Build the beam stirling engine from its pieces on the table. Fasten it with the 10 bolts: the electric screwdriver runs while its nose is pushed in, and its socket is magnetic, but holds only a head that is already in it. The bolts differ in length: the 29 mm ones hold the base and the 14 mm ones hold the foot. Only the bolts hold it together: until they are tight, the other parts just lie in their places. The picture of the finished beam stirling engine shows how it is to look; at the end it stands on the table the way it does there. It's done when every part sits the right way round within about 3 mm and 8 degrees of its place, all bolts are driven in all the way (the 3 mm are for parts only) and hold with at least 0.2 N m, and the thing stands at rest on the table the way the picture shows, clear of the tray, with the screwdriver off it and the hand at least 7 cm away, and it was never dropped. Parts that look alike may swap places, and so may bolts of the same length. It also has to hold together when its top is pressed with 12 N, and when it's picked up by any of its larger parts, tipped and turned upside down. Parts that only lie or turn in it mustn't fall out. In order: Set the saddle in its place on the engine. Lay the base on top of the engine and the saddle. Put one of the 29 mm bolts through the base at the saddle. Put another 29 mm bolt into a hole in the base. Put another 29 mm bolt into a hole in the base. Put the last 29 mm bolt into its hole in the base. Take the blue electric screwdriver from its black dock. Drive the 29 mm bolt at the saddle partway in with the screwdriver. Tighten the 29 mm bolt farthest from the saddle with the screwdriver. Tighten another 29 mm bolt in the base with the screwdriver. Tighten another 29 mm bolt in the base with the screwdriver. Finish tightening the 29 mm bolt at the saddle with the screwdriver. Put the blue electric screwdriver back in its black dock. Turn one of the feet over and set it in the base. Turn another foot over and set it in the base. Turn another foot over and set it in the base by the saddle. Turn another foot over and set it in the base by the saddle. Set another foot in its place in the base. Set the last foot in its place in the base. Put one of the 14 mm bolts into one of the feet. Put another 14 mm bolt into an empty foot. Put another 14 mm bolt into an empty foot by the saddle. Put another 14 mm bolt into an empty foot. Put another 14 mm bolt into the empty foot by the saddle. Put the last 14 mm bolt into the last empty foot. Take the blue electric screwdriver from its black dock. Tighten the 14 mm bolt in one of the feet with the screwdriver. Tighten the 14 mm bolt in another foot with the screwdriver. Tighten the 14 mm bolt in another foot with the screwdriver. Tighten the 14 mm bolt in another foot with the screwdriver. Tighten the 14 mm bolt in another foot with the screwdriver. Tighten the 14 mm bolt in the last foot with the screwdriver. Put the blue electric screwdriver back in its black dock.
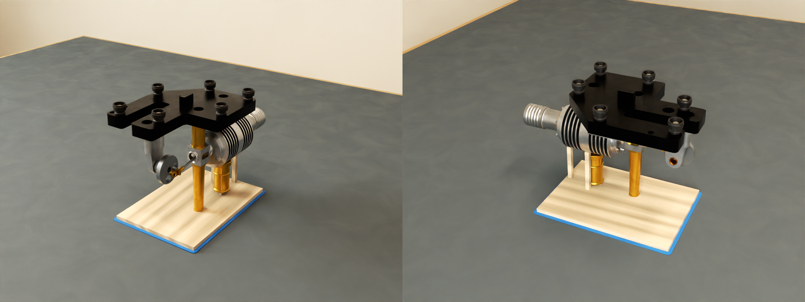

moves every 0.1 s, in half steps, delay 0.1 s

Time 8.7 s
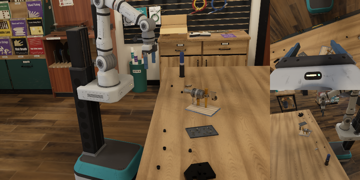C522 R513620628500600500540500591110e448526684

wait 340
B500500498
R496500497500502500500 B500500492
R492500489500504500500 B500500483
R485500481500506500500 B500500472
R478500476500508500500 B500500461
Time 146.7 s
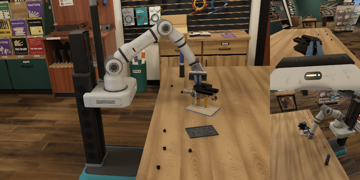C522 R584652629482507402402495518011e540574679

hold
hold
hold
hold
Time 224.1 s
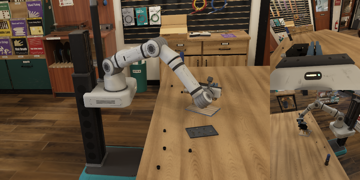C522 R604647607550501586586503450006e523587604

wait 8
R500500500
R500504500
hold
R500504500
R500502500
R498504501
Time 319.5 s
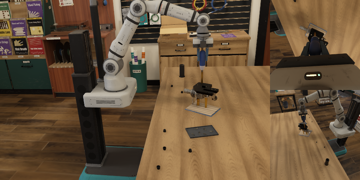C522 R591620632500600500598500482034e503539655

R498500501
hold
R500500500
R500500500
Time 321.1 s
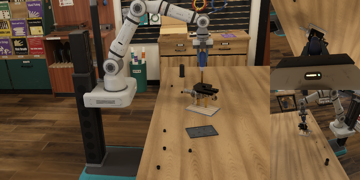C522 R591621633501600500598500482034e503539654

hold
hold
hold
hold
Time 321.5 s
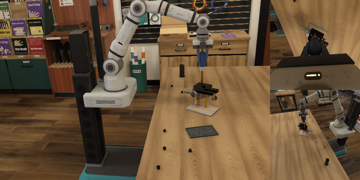C522 R591621633501600500598500482034e503539655

R498498501
R498494501
R498490501
R495486498
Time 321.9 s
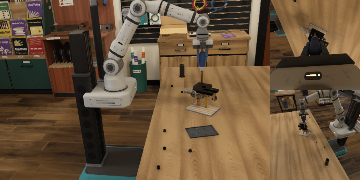C522 R591621633500600500598500482034e503539655

R486484496
R470482491
R463484490
R471496493
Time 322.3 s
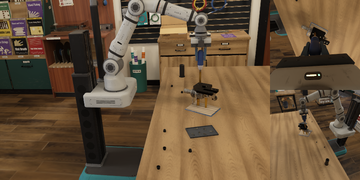C522 R587618631500600500598500482034e500537655

R486504496
R497506499
hold
hold
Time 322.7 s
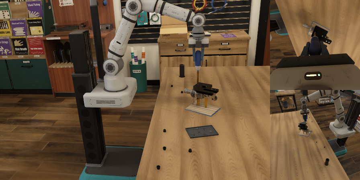C522 R584619631500600500598500482034e497536655

R500498500
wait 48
R501500502
hold
R502500504
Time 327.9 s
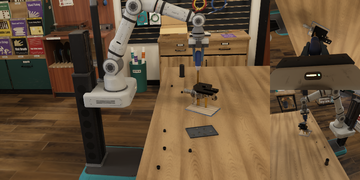C522 R584619631500600500598500482034e498536655

hold
R501500502
hold
R501498502
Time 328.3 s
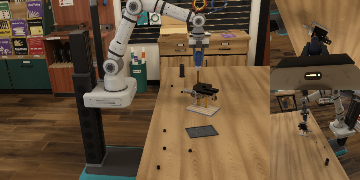C522 R585619631500600500598500482034e498536655

hold
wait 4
R500500500
R500504500
R498506501
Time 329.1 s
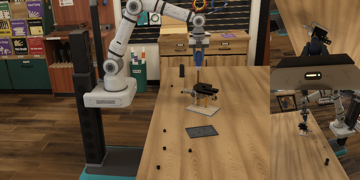C522 R585620631500600500598500482034e498536655

hold
R499502498
R499504498
R500504500
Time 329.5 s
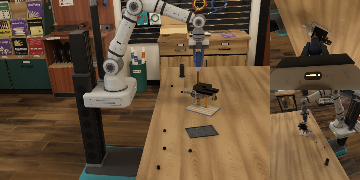C522 R585621631500600500598500482034e498536655

R500506500
R500506500
R500508500
hold
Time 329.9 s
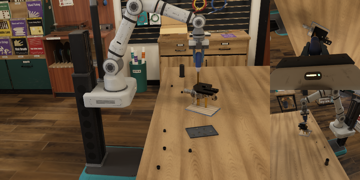C522 R585621631500600500598500482034e499537655

hold
R501506502
R501508502
hold
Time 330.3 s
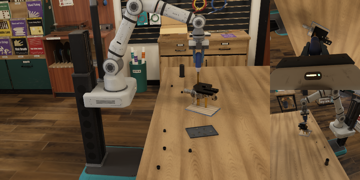C522 R585622631500600500598500482034e499537655

R500506500
hold
R500508500
hold
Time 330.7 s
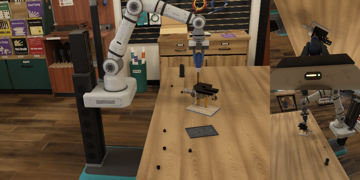C522 R585622631500600500598500482034e499537655

hold
hold
hold
R500506500
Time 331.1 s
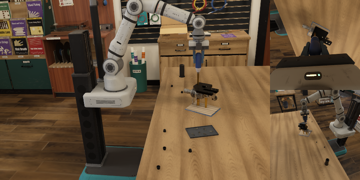C522 R585622631500600500598500482034e499537655

hold
hold
R500506500
hold
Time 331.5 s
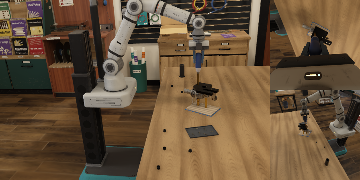C522 R585622631500600500598500482034e499537655

hold
hold
R500506500
R500508500
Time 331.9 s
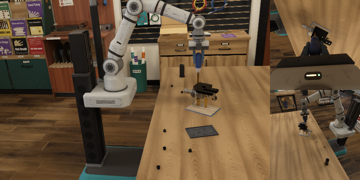C522 R585622631500600500598500482034e499537655

hold
hold
hold
hold
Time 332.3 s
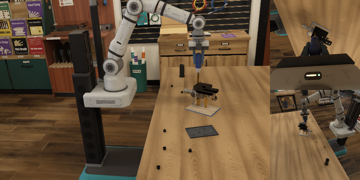C522 R585622631500600500598500482034e499537655

R500508500
hold
hold
hold
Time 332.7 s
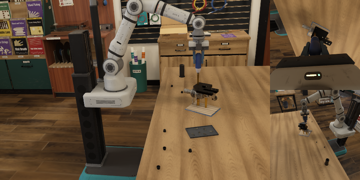C522 R585623631500600500598500482034e499537655

hold
hold
hold
hold
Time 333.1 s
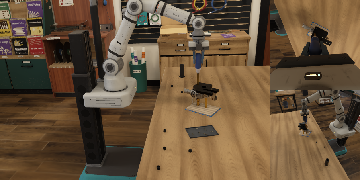C522 R585623631500600500598500482034e499537655

hold
hold
hold
hold
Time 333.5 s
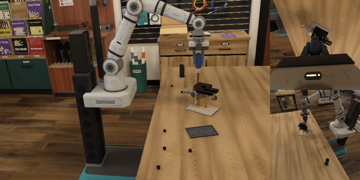C522 R585623631500600500598500482034e499537655

R500502500
R498494501
R498486501
R500484500
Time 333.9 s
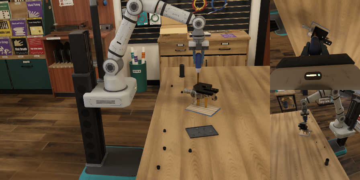C522 R585622631500600500598500482034e499537655

R500480500
hold
hold
hold
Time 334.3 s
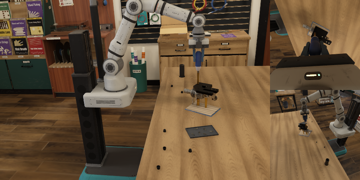C522 R585620631500600500598500482034e498536655

hold
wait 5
R503494496
R508490489
R519484476
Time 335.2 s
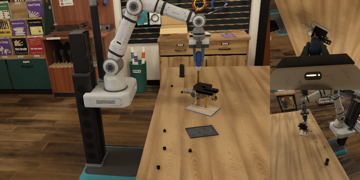C522 R585619631500600500598500482034e498536655

R533478460
R544478443
R552484432
R551492430
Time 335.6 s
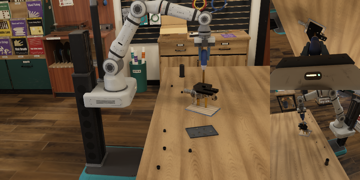C522 R592616622500600500598500482034e504540651

R548498436
R540506447
R532512458
R522516473
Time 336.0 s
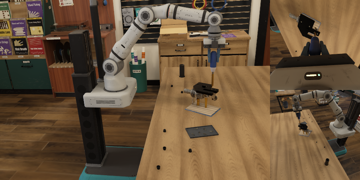C522 R602616609500600501598500482034e515549644

R510514485
R503510496
hold
hold
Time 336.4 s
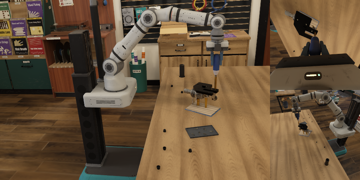C522 R604619606500600500598500482034e518553641

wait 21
R498498501
R496500502
hold
hold
